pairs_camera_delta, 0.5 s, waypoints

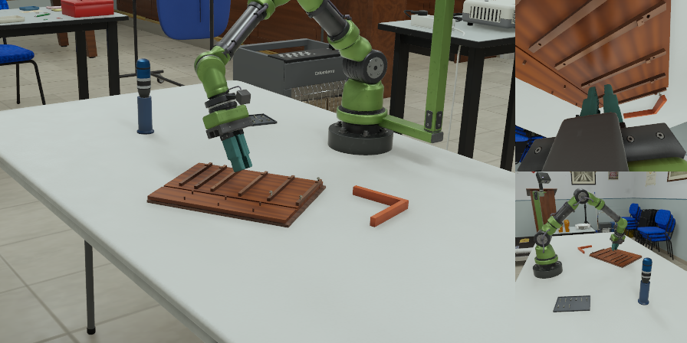R -34 -15 1633, 32 95 2, 67 -24 70, 12. Camera 598, 2 -94 -33

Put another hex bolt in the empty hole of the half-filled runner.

position x=-42 y=-23 z=+60 rotation rx=+5.2 ry=+17.9 rz=+11.2 grip=+4
